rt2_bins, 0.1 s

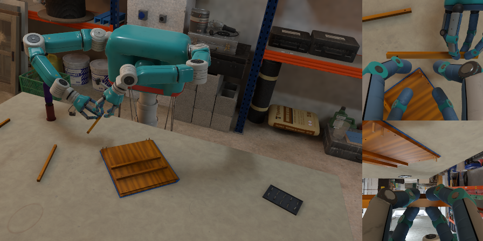R 413 -135 141, 0 87 -50, -71 35 61, 15, tips 0 -14 123, 14 0 123, 0 15 123, -15 0 123. L 490 -83 222, 0 -50 -87, -71 -61 36, 40, tips 0 26 123, 27 0 123, 0 -27 123, -27 0 123. Base. Camera 1563 343 915, -84 -7 -53, -15 98 12

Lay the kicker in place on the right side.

0 128 128 128 128 128 128 254 128 128 128 128 128 128 128 128 128 128 128 128 128 127 126 128 128 128 174 128 128 128 128 128 128 128 128 128 128 128 128 128 128 128
